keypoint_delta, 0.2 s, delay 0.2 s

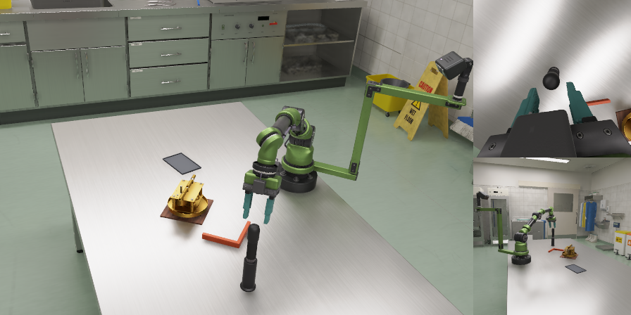R 111 829 1130, -9 96 -27, -95 0 32, 50. Camera 1079, 3 50 87, 100 -7 0

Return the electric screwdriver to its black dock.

done
